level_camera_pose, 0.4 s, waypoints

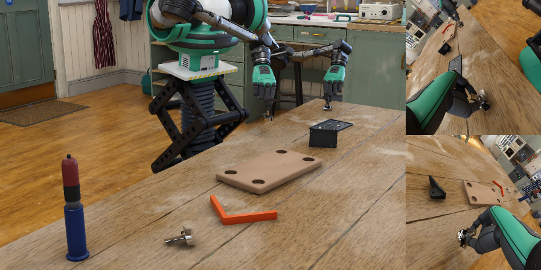R 216 480 1801, -1 100 0, 7 0 -100, 4, tips 15 33 124, 16 59 125, 7 44 65, -10 42 57, -22 41 52. L 499 547 2141, 1 100 0, 48 0 88, 4, tips 15 -33 124, 15 -61 125, 7 -44 71, -10 -40 63, -21 -40 57. Base. Camera 594, 0 31 95, 100 1 0
R554620700499600500507500400004t500500500i500500500m500500500r500500500l500500500 L625637785501600500548500588004t500500500i500500500m500500500r500500500l500500500 B500500500

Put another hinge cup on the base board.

R554620700499600500507500400000t500506498i501493498r499500500l500499500 L625636785501600500548500588000t500493498i501506498m500500497r500499498l500500498
